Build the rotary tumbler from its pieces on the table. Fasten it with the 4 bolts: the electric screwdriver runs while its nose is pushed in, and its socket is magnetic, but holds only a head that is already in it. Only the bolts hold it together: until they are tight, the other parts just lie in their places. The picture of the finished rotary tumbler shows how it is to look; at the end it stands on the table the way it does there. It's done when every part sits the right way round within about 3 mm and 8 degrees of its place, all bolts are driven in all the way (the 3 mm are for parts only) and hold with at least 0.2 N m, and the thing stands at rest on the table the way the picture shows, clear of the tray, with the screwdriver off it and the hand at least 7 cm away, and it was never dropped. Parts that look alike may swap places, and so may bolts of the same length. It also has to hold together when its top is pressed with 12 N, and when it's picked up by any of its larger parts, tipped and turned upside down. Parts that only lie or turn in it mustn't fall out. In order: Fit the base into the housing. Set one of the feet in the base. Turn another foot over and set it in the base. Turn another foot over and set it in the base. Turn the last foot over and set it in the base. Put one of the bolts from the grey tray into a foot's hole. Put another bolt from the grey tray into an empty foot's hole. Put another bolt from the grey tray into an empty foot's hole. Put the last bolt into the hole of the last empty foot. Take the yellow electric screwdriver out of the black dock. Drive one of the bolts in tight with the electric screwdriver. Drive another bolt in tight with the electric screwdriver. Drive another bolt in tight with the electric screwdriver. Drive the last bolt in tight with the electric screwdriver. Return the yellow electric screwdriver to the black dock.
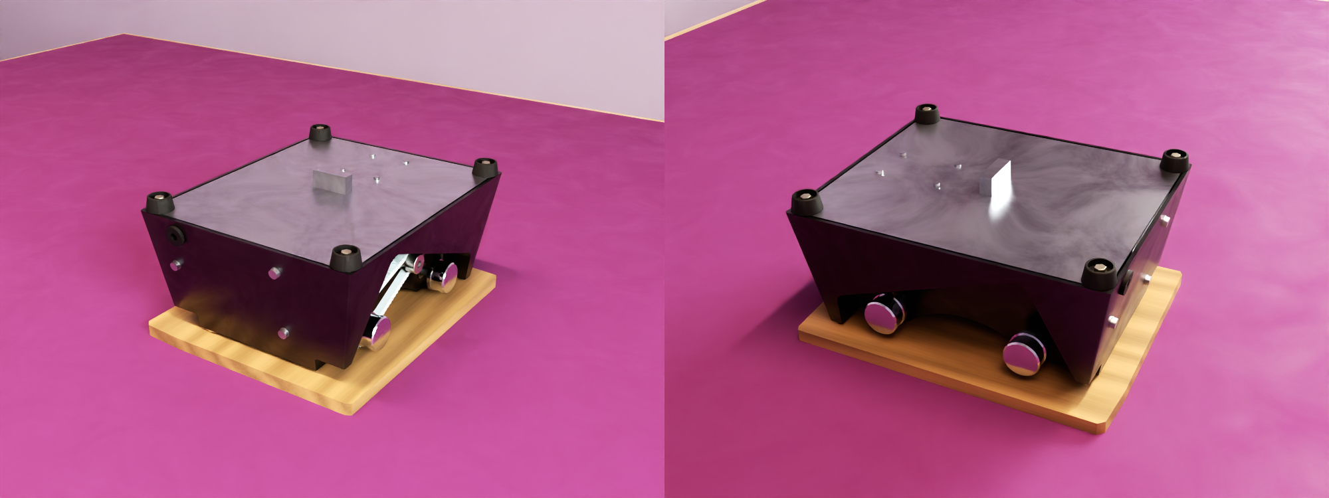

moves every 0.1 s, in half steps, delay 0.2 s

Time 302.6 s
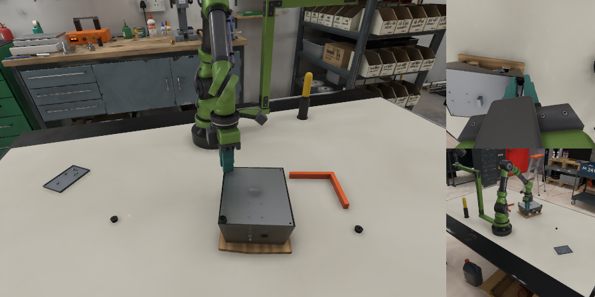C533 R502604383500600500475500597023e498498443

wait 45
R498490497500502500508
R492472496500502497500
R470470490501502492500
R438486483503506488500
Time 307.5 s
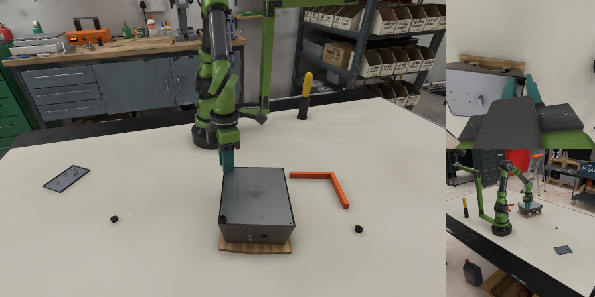C533 R502602382500600500476500597024e497498443

R418502478504510482500
R409510477505512476500
R408512475505512476500
R409512477502512476500
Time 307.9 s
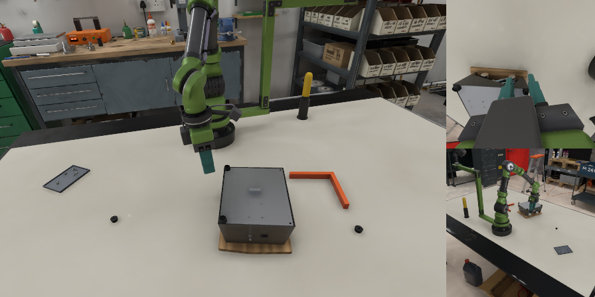C533 R488600378512599502482501598032e495498441

R409514480502512476500
R409514477502512476500
R409516477501512474500
R409520477500512476500
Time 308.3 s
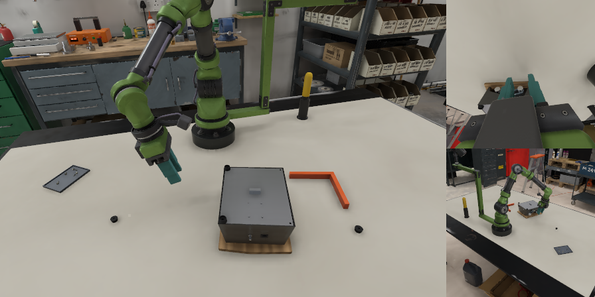C533 R467603373530595503491500600032e488503427

R410522474500512476500
R414524473500512476500
R413524472499512478500
R413524469499512478500
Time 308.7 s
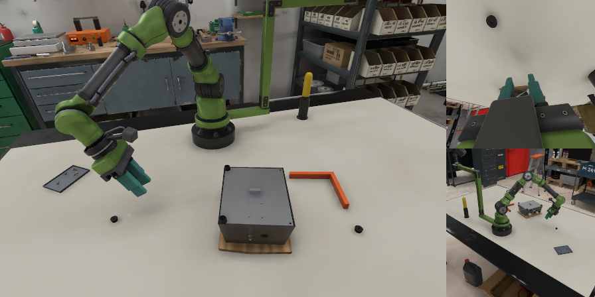C533 R447607368548587499500501600032e473515413

R420528474499510481500
R433534482499508486500
R455536488499506491500
R478536494
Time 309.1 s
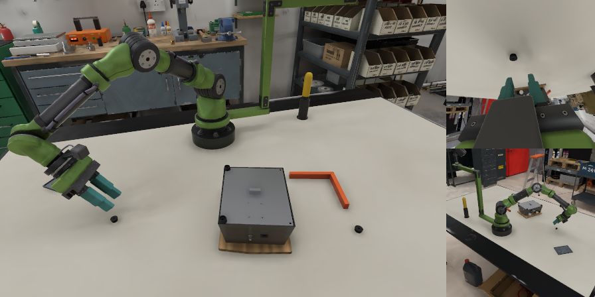C533 R429613362561579495508500600032e453532406

R495526496
R499512498500500500500
hold
hold
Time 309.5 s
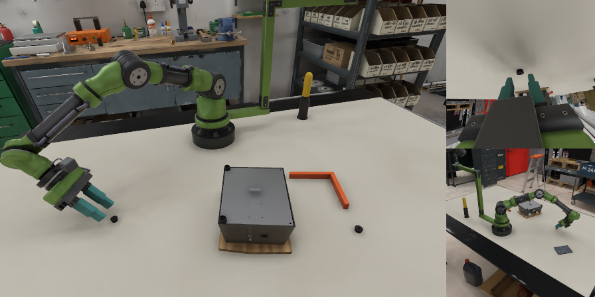C533 R424619361564577493510500599032e446542405

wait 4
R500500500500500500492
R506506501
R514514499
R519518499
R514516499
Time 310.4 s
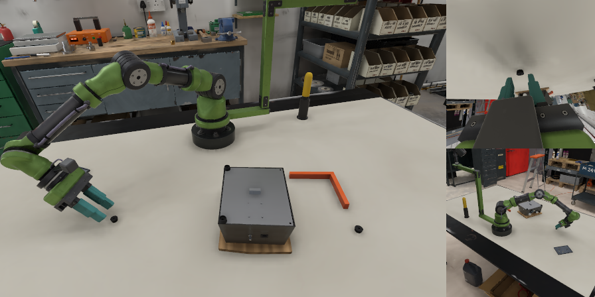C533 R425620361564577493510500599032e446542405

R510516500
R508516497
R506512498
hold
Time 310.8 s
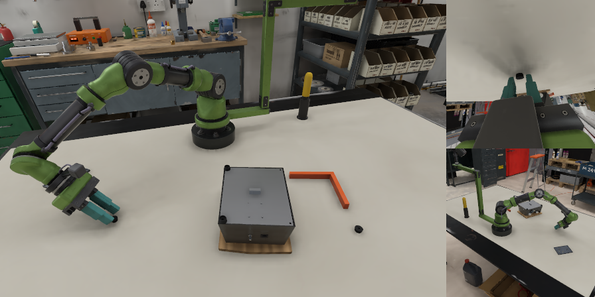C533 R428624361564577493510501599024e447542404

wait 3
R500502500500500500497
R500502500500500500496
R500502500500500500508
hold
R502502499498500501497
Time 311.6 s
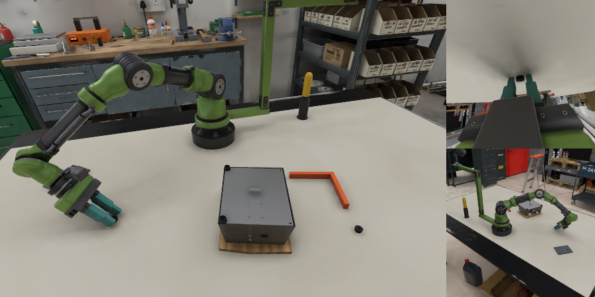C533 R428625361564577493510500599024e448543403

hold
hold
hold
R502502499499500498508
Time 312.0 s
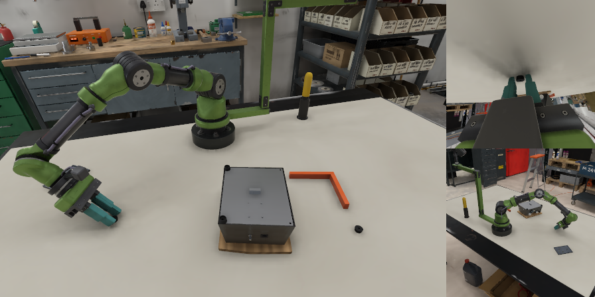C533 R428625361563577493510501599022e448542403

R502502499499500498497
hold
hold
hold
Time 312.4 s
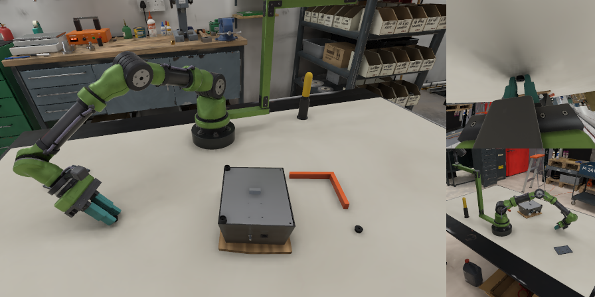C533 R428625361564577493510500599019e448542404

hold
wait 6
R502500499500500507500
R502496499502500516500
R502496499502500523500
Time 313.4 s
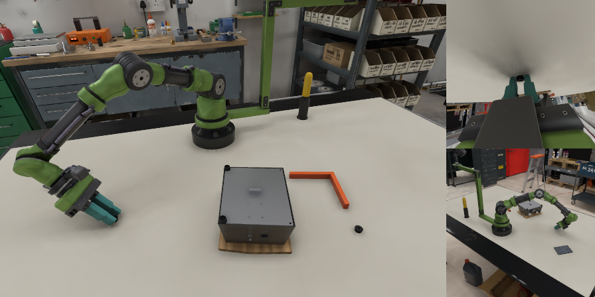C533 R428625361564577493510500599017e448542404

R500498500503500528500
R500500500503500532500
R500500500503500535500
R502500499503500535500
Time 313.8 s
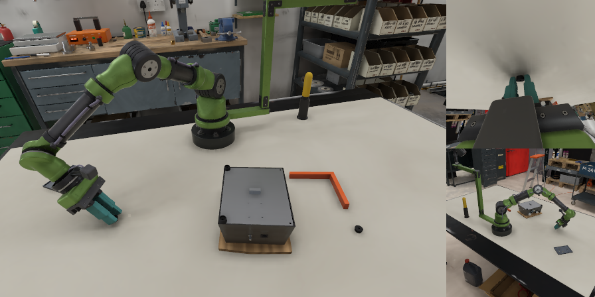C533 R429624361551586494510500599017e455536402

R502500499503500535500
R500500500504500536500
R500500500504500536500
R500498500503500532500
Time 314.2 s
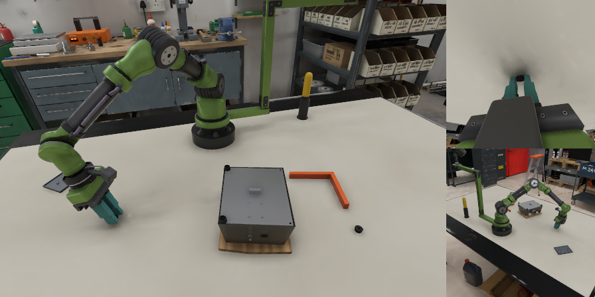C533 R429625361526596496510501599017e468528401

R500498500503500525500
R503502500502500516500
R506508498
R507508500501500502500
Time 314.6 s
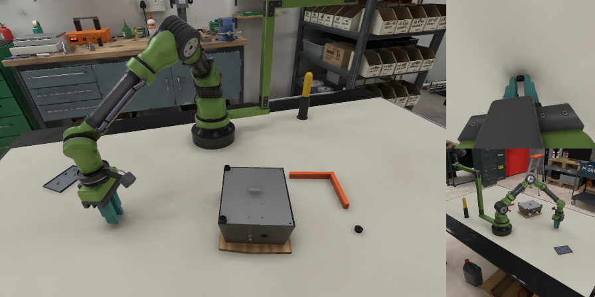C533 R429624361503600499511501599017e480525401

R510506500
R514508499502500499496
R514508499502500499508
R513506501
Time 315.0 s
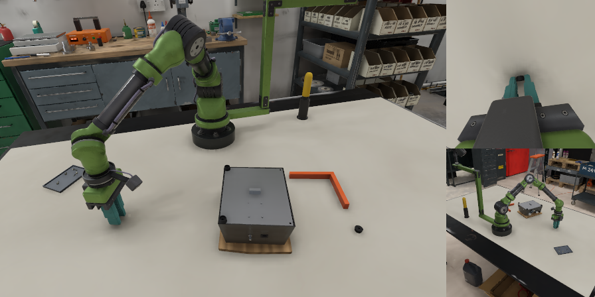C533 R430625360499600499510501599018e482525401

R513506501
R514506499
R514506499499500498515
R509504499499500498506
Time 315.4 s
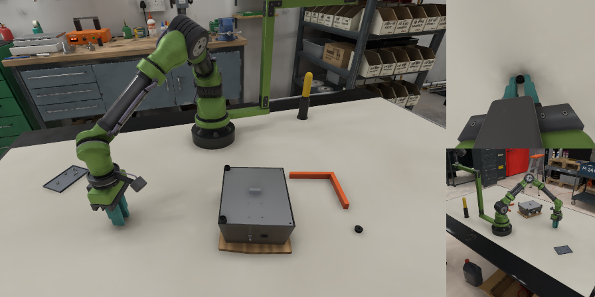C533 R433626360499600500511500599018e484525400

hold
hold
hold
hold
